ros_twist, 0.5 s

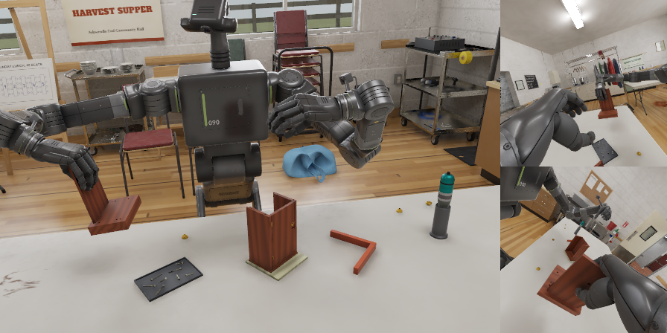R 419 -367 257, -1 29 -96, 14 95 29, 0, tips 17 38 123, 28 53 124, 4 54 124, -12 54 122, -27 55 110. L 461 104 366, -27 -69 -67, -29 72 -63, 43, tips 15 -18 124, 21 -76 125, 4 -76 125, -12 -77 122, -28 -79 109. Base. Camera 1331 -71 654, -91 10 -40, 13 99 -5

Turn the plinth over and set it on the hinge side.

right_twist: {linear: {x: -0.007, y: 0.183, z: 0.059}, angular: {x: 0.35, y: -0.04, z: 0.23}}
right_gripper: {position: 0.000}
right_thumb: {thumb_x: 0.000, thumb_y: 0.000, thumb_z: 0.000}
right_index: {index_x: 0.001, index_y: 0.004, index_z: 0.003}
right_middle: {middle_x: 0.000, middle_y: 0.002, middle_z: 0.000}
right_ring: {ring_x: 0.000, ring_y: -0.005, ring_z: -0.002}
right_little: {little_x: 0.002, little_y: 0.000, little_z: -0.001}
left_twist: {linear: {x: -0.033, y: -0.077, z: -0.019}, angular: {x: -0.25, y: -0.08, z: -0.36}}
left_gripper: {position: 0.044}
left_thumb: {thumb_x: 0.000, thumb_y: 0.000, thumb_z: 0.000}
left_index: {index_x: 0.000, index_y: 0.000, index_z: 0.000}
left_middle: {middle_x: 0.000, middle_y: 0.000, middle_z: 0.000}
left_ring: {ring_x: 0.000, ring_y: 0.000, ring_z: 0.000}
left_little: {little_x: 0.000, little_y: 0.000, little_z: 0.000}
cmd_vel: {linear: {x: 0.000, y: 0.000}, angular: {z: 0.000}}
